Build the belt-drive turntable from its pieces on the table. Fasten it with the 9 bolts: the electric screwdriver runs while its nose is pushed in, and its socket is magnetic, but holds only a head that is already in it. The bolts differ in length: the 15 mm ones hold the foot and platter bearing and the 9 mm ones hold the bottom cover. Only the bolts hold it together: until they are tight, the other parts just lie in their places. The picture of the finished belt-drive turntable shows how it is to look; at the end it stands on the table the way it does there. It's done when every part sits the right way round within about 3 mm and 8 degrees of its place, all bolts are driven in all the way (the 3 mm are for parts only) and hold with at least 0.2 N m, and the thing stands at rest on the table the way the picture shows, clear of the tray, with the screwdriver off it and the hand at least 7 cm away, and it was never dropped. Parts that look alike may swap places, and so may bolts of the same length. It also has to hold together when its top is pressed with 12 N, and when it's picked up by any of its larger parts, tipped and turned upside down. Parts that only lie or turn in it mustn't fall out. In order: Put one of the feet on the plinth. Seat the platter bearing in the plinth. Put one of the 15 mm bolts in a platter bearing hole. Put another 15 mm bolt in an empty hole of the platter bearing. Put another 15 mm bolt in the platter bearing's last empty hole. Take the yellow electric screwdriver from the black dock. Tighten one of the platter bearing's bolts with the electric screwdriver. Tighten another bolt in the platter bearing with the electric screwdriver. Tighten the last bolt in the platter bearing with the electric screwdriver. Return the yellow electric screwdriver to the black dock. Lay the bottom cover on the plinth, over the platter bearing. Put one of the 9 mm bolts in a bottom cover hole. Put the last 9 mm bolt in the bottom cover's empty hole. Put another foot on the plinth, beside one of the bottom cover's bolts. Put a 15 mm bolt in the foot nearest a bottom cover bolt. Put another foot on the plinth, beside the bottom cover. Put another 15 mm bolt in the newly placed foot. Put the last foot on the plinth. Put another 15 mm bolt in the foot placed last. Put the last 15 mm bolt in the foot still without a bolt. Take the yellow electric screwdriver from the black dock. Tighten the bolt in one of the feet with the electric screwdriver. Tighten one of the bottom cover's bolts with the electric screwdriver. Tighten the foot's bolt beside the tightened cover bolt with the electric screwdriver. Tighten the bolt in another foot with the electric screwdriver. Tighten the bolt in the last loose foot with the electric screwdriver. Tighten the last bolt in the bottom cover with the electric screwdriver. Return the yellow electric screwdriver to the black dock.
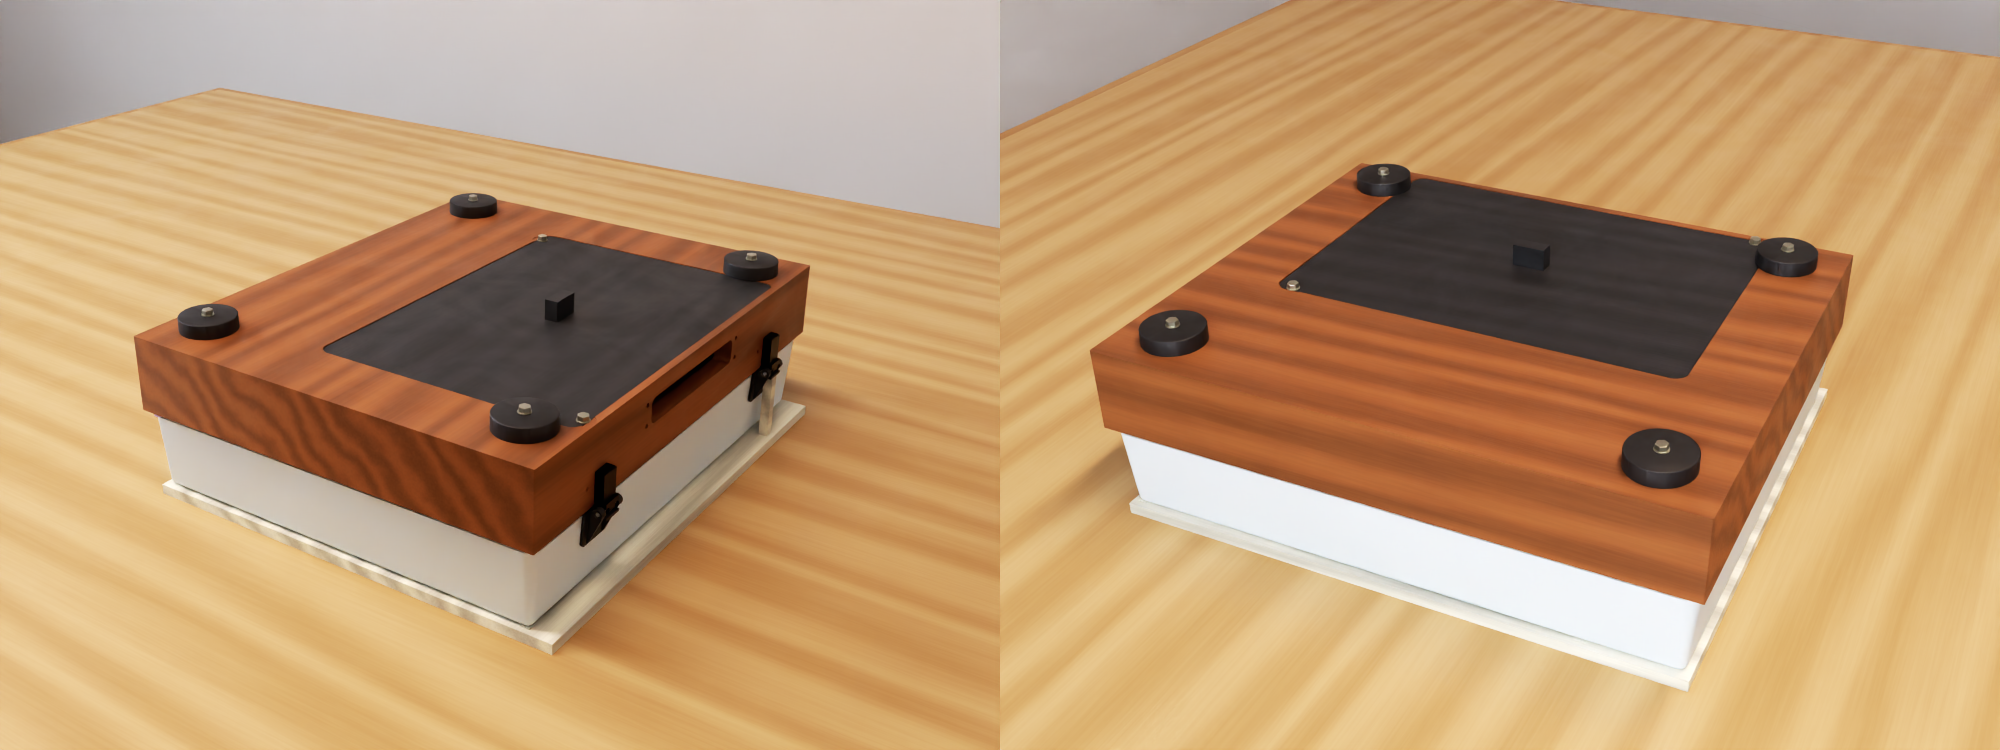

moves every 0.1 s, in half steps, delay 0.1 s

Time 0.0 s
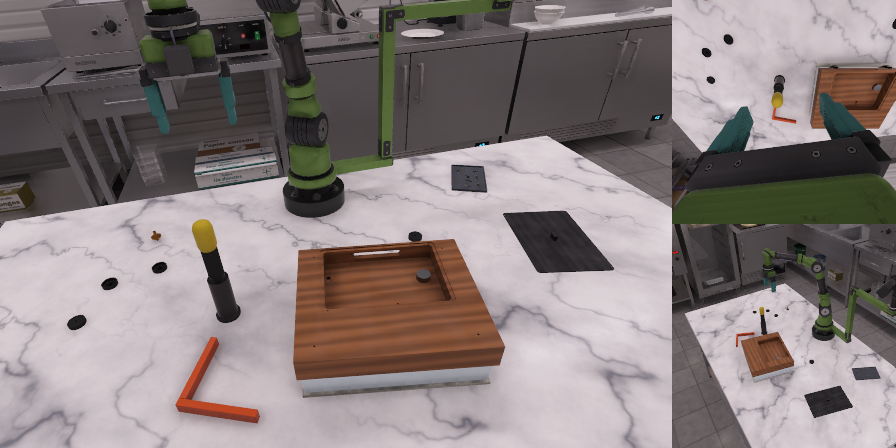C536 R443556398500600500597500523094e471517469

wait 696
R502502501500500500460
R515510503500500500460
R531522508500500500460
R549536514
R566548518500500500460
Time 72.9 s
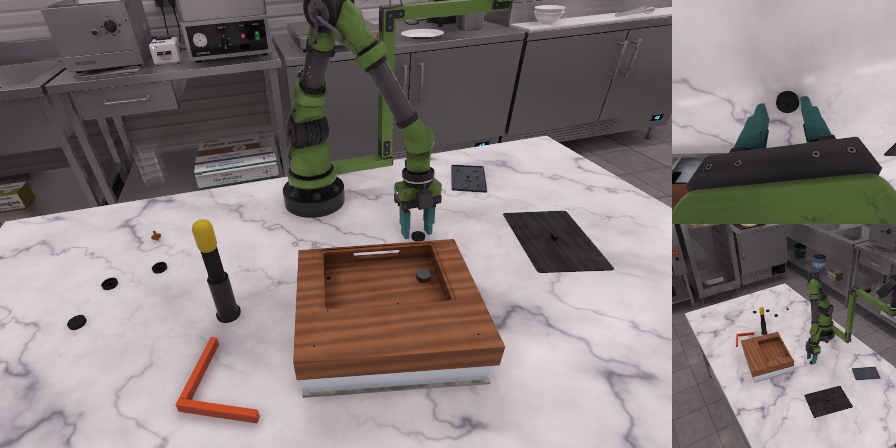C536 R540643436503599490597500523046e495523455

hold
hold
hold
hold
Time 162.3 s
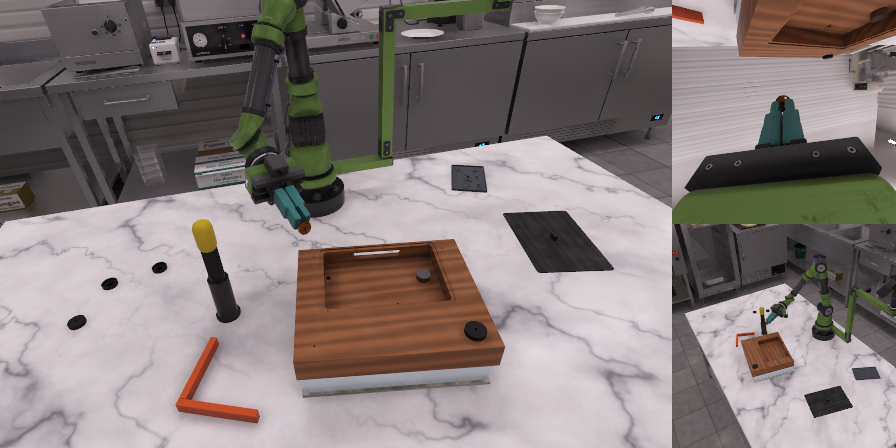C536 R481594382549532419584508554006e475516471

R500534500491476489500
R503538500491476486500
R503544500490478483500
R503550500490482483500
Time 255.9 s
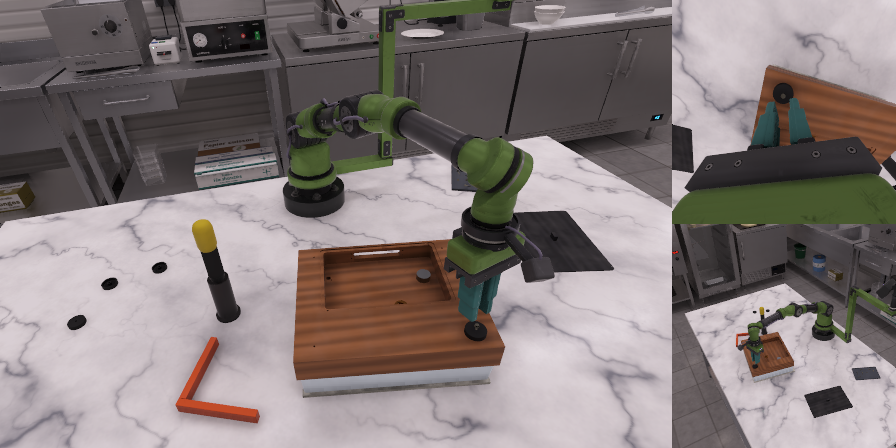C536 R545614348502600495413499451018e509563419

R501508498
hold
R500500500
hold
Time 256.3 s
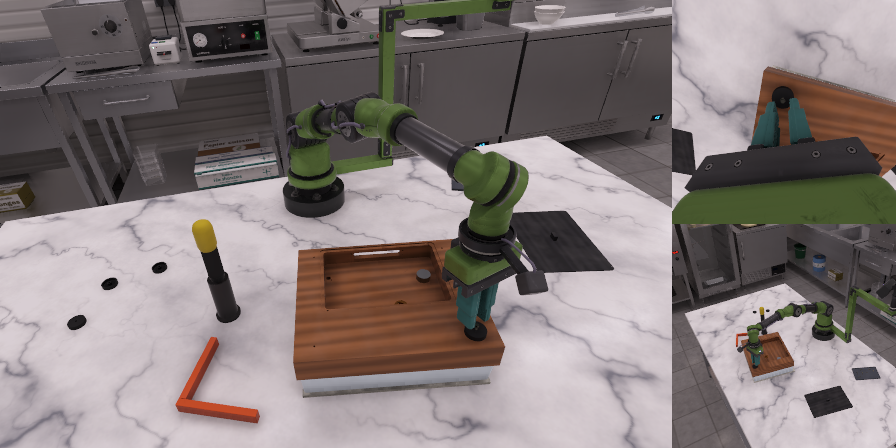C536 R545617347502600496412500452018e508563418

R500500500
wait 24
R500502500
R500506500
R498508499
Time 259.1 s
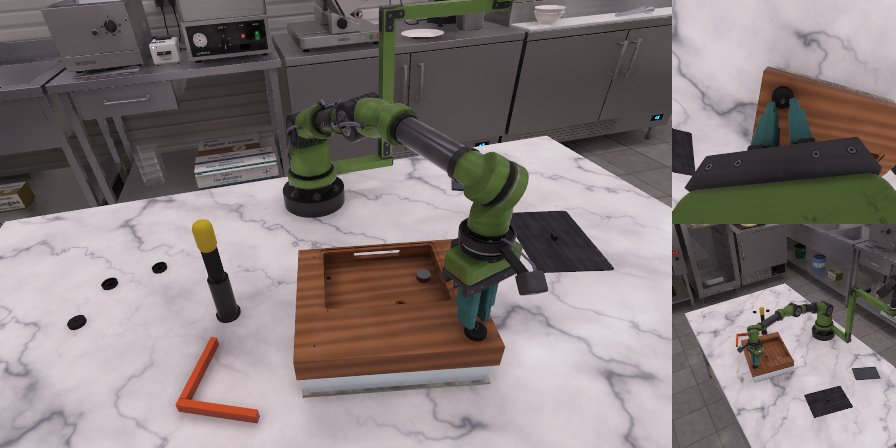C536 R545617348502600496412500452018e508563419

R498508499
R500506500
hold
hold
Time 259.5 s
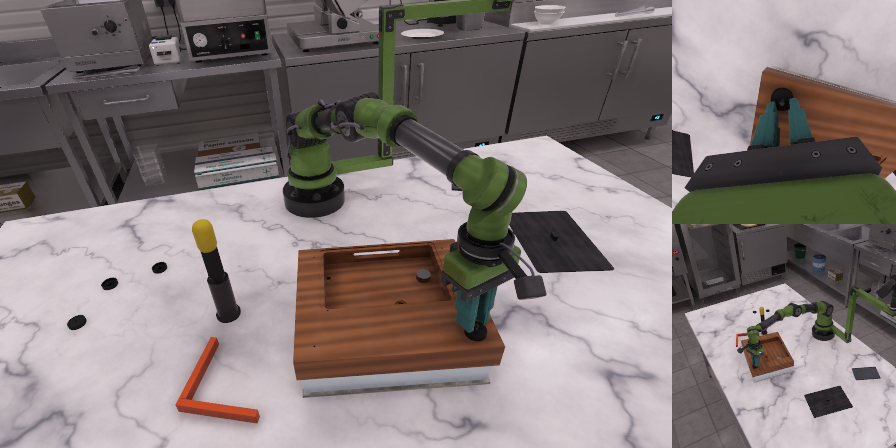C536 R545619347502600496412500452018e508563418

R500500500500500500493
hold
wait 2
R500500500500500500496
hold
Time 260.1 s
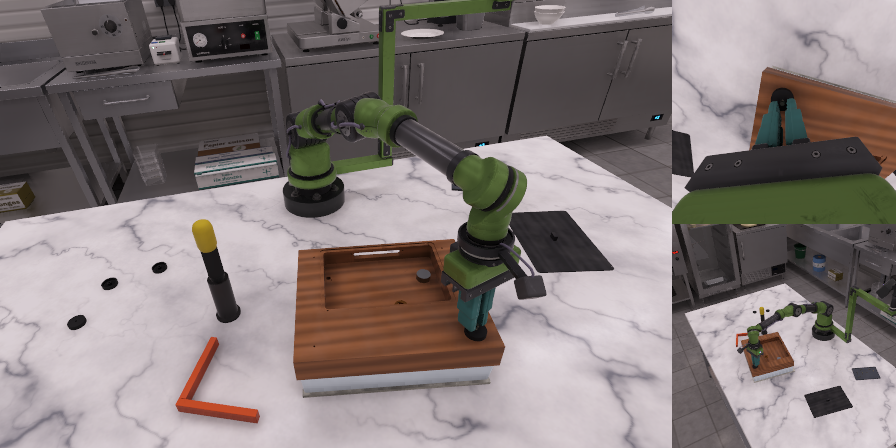C536 R545619347502600496412500452011e508563418

R500500500500500500497
hold
hold
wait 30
R500494500
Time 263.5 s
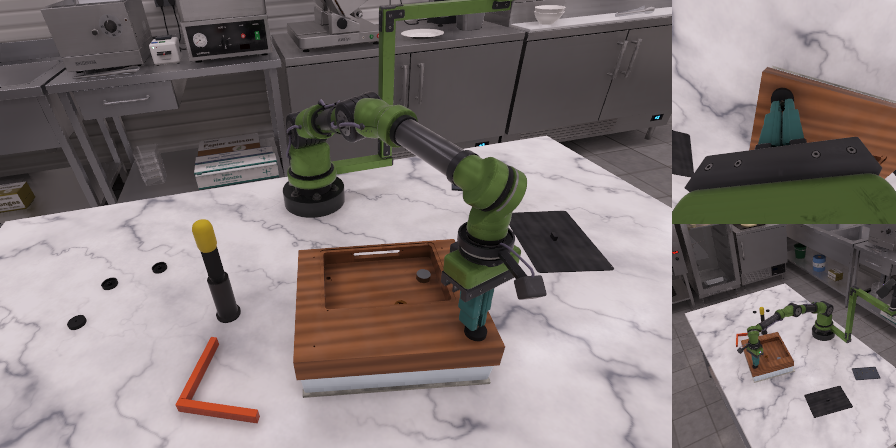C536 R545619347502600496412500452006e508563418

R500484500
R498482503
R491486509
R483488517
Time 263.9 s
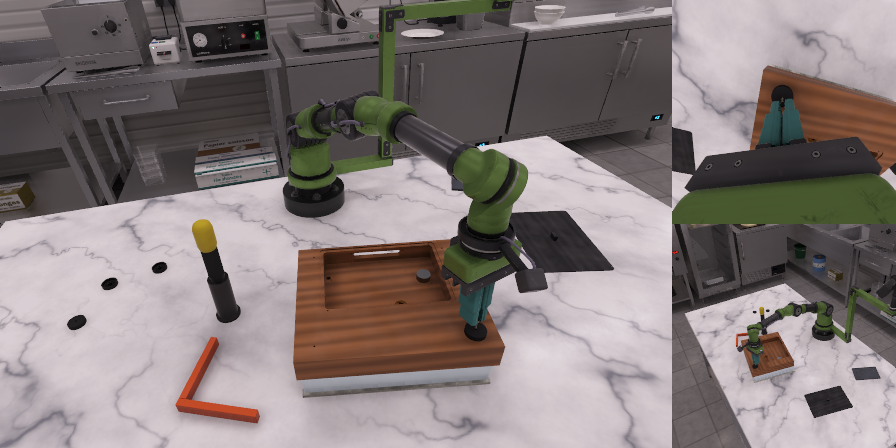C536 R545616348502600496412500452006e508563419

R474488526500502500500
R462490532500504500500
R453488535500506500500
R444486536502506501500
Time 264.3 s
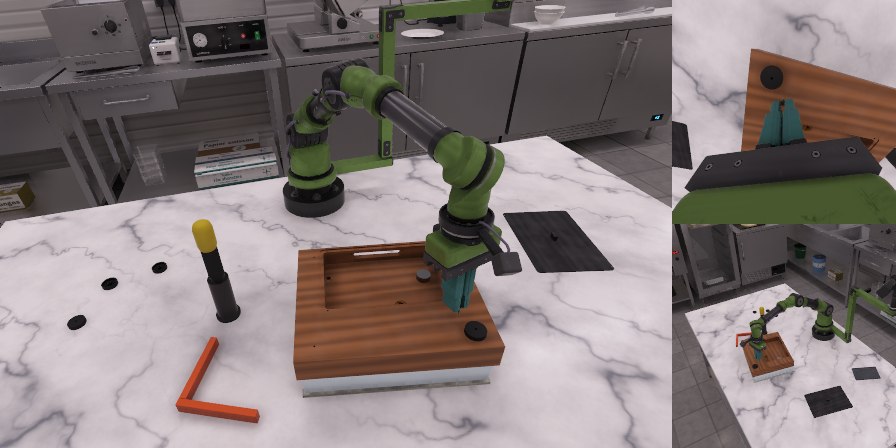C536 R538614353502600495411500454006e502550424

R437484539502506501500
R437492543502508501500
R440500548503508502500
R454516543503506502500
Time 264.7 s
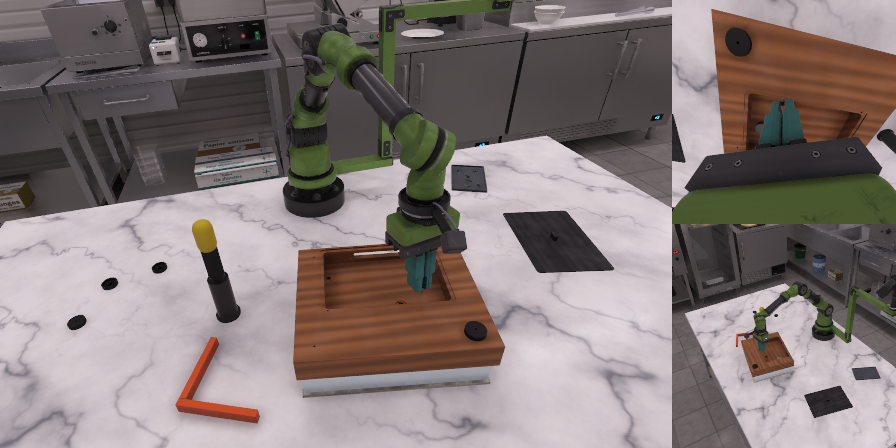C536 R527611361501600496409499458006e494537432

R470530530502504501500
R484542515
R494550505e492510487
R497548500
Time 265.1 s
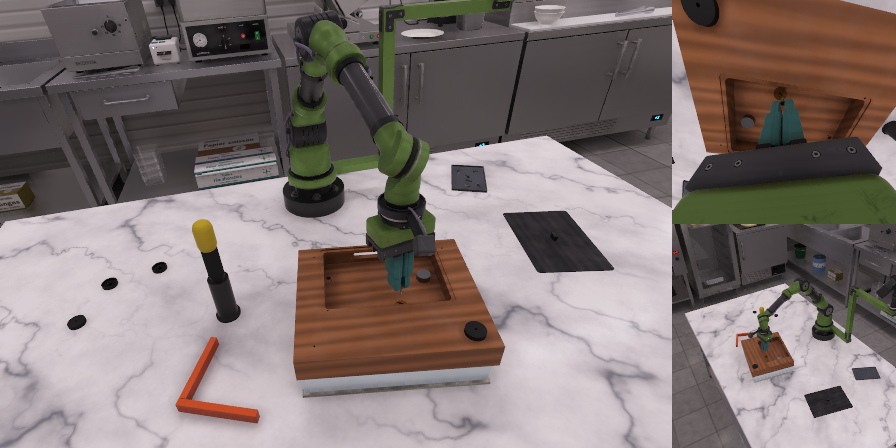C536 R520618367500600497408499461006e491533436

R501536498
R503520500
hold
hold
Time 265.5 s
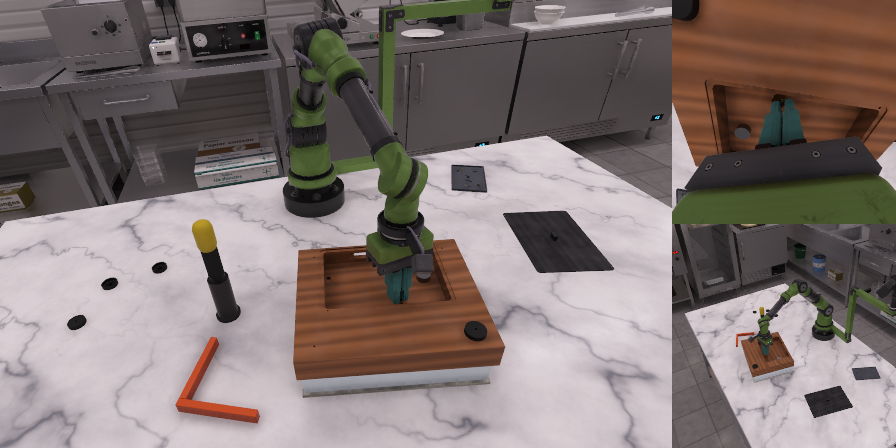C536 R520625367500600497408499461006e491535433

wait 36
R500502500499502502500
R497504500496502502500
R497504500495500504500
R500504500495500504500
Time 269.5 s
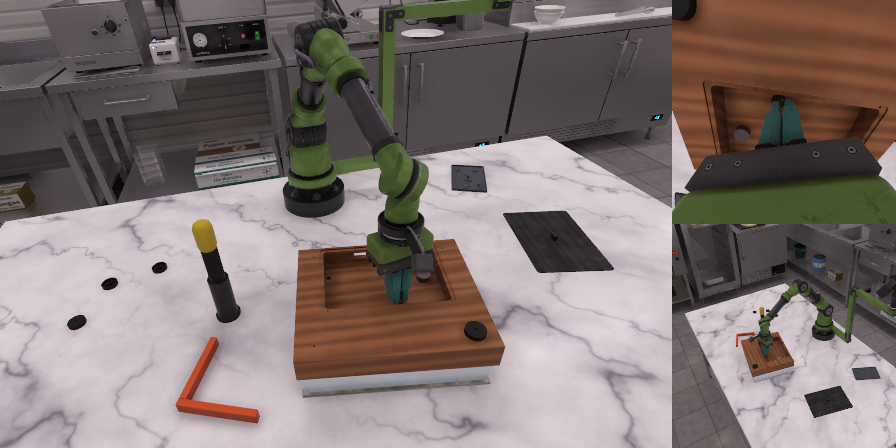C536 R519625367499600495408497462006e491535434

R502504501
R499504502499500502500
R500506500
R500506500
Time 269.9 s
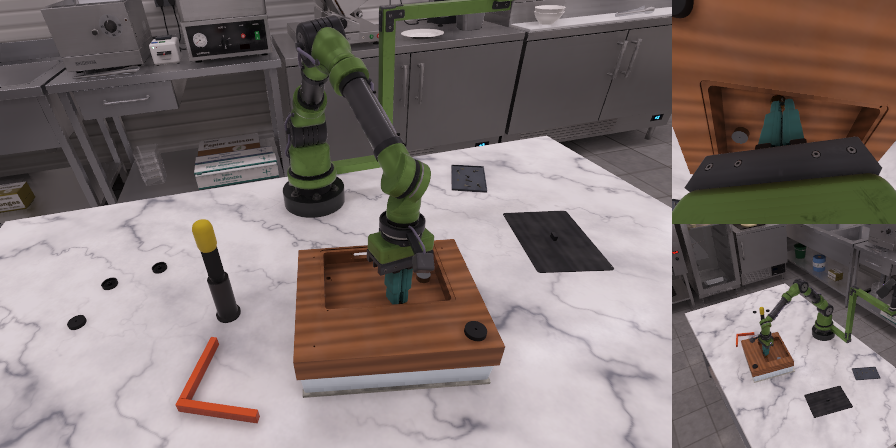C536 R519626368497600493408495461006e492534434

hold
hold
hold
hold
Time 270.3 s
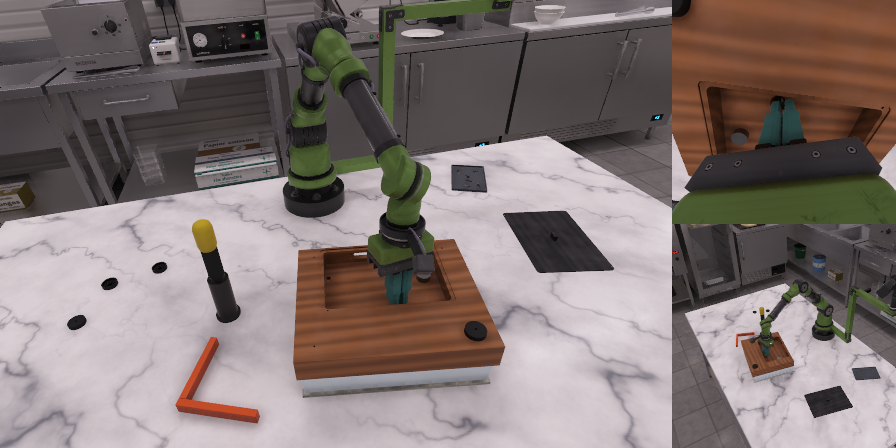C536 R520627368497600493408495461006e492534434

hold
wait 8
R500500500500500500507
hold
hold
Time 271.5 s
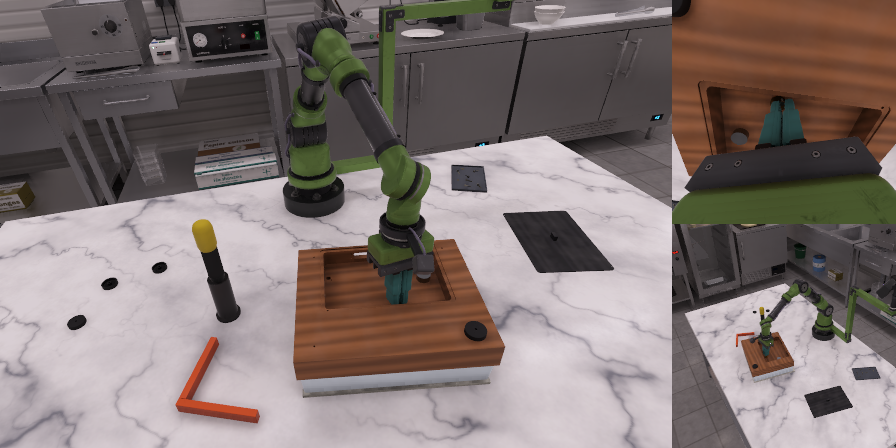C536 R520627368497600493408495461006e492534434

hold
hold
hold
hold
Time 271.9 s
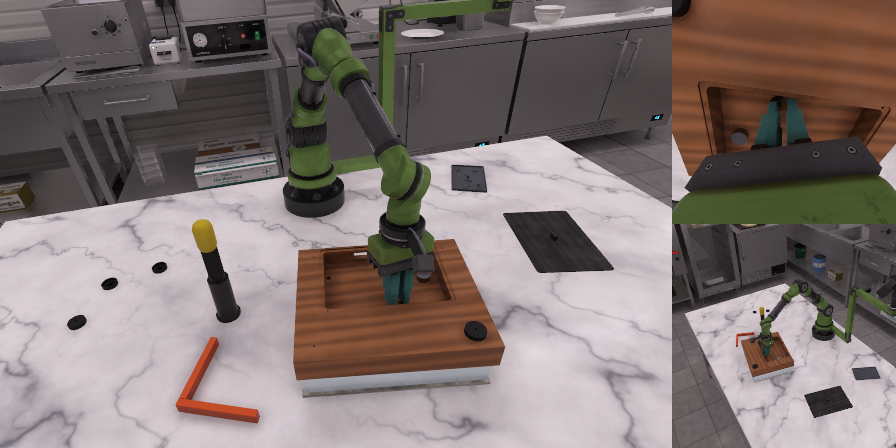C536 R520627368497600493408495461013e492534434

hold
hold
hold
hold
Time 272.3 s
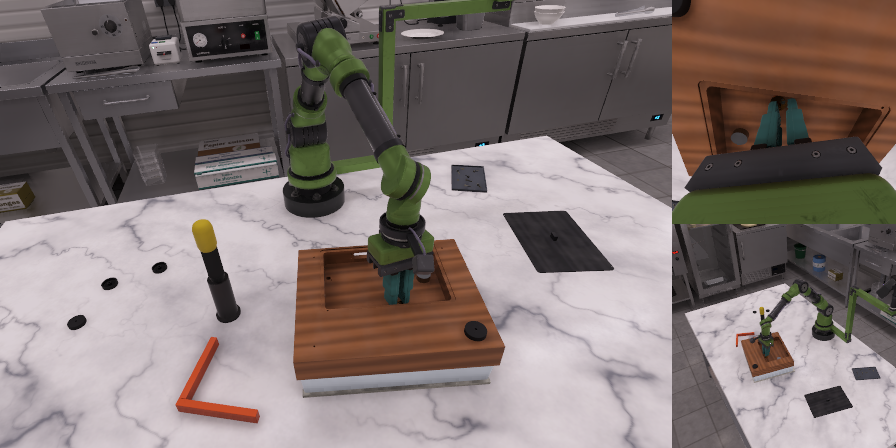C536 R520627368497600493408495461013e492534434

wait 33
Re515498506
Re529498511
Re532500514
R500500500e532500514
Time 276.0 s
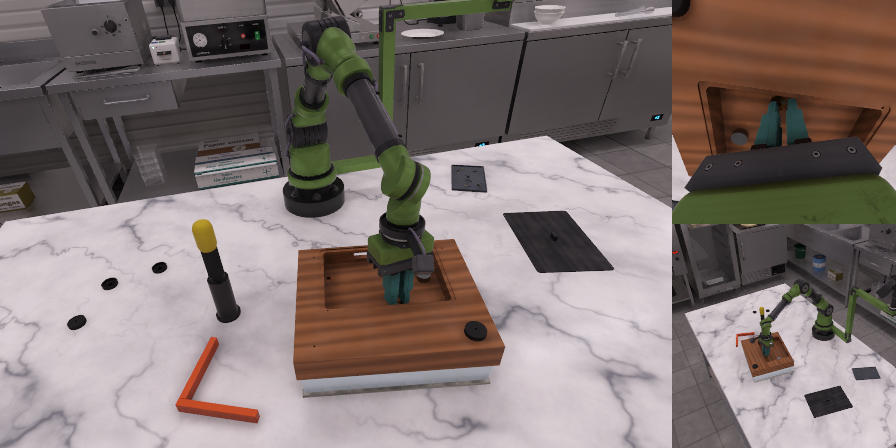C536 R520627368497600493408495461013e495534435

Re533502512
Re533504512
Re533504512
R500488500
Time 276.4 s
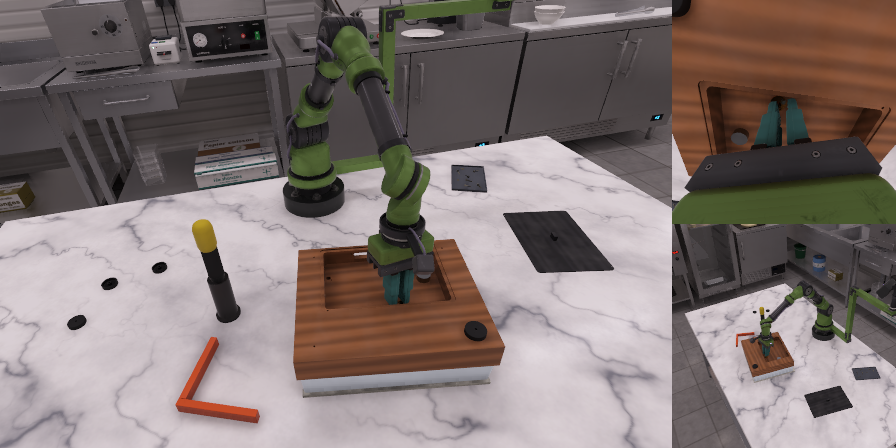C536 R520627368497600493408495461013e502535438

R499470502
R500448500
R506434499500500497500
R525438503501498491500
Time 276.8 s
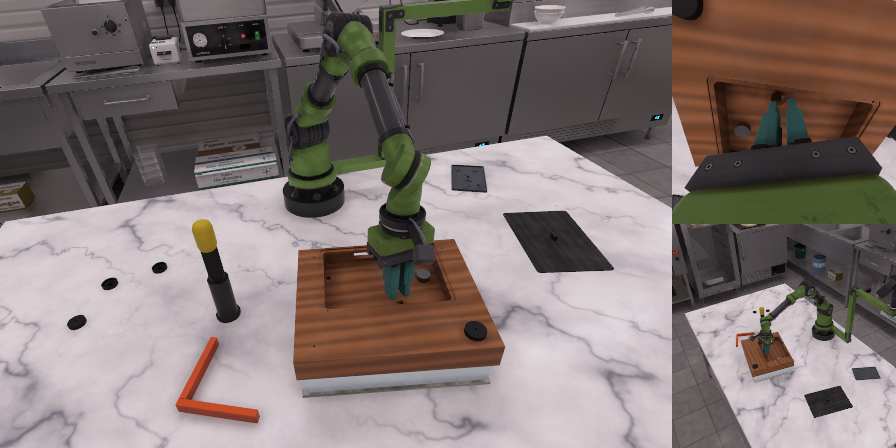C536 R519623368497600493408495461013e503533441

R551452508503496482500
R577474514506494475500
R593490515507494470500
R600502519506494468500
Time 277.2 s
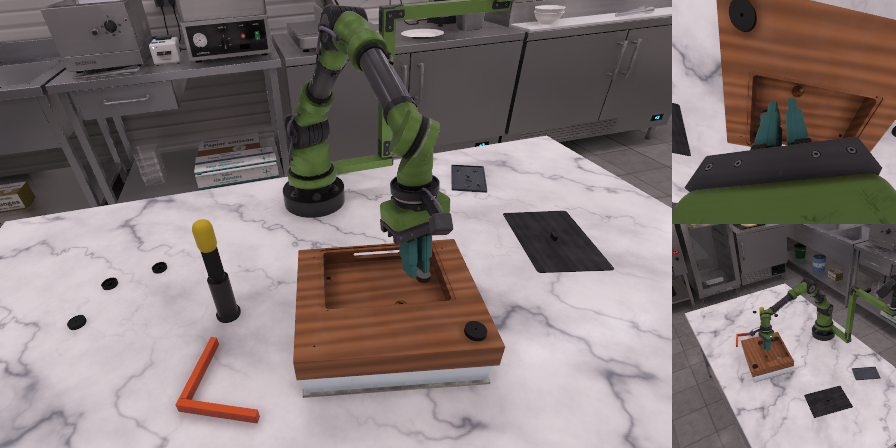C536 R530611369509599495409507459013e502531443

R602508520505496466500
R604510521508496466500
R605508522508496466500
R604508521506498465500
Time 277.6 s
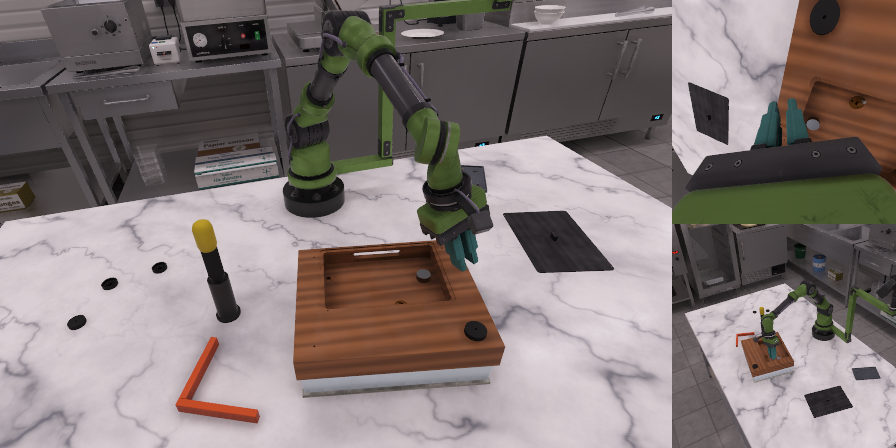C536 R551612374533595501415530457013e503533441

R602506523506502465500
R598504525508504466500
R599502527508504466500
R599502530508506466500
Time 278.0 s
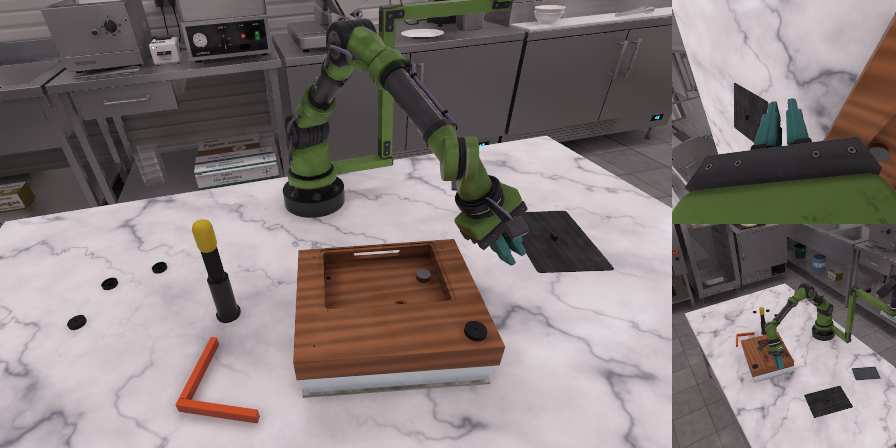C536 R570613378552585505424549458013e505536438

R598502532508508466500
R596502538509512467500
R594504544510514470500
R592506550507514473500
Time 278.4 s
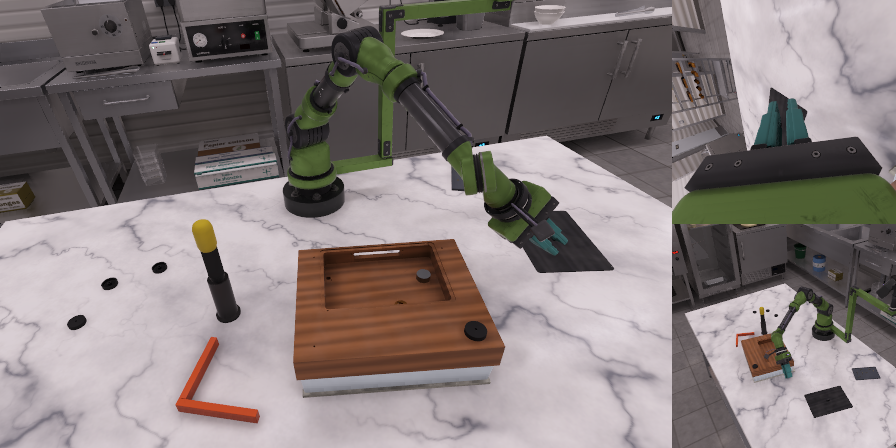C536 R594613385574567506438571467013e508540436

R587510554506514478500
R580516563503512485500
R572522575500510493500
R560524584496508499500
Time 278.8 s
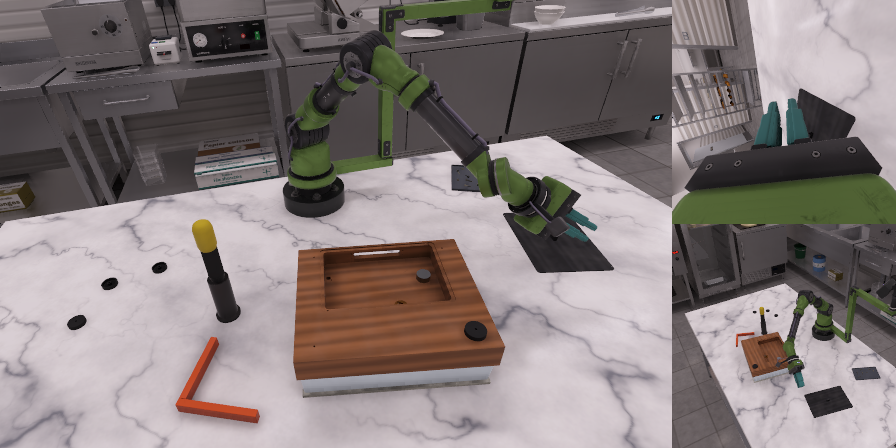C536 R610614395584555502447581475013e512542436

R547526591494504505500
R535526597493500510500
R525526602491498513500
R516526603488496516500
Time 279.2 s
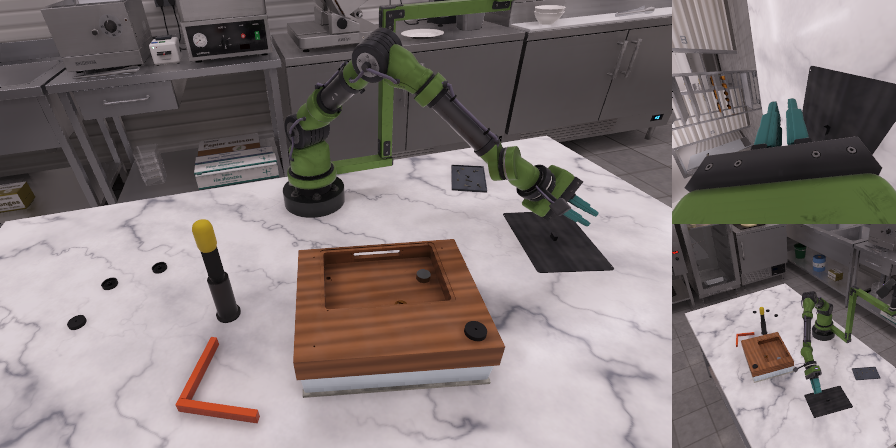C536 R623621416582557497445579475013e517542440

R508526605487494521500
R499522600488494523500e509494519
R492518596491494523500
R485516593492494524500
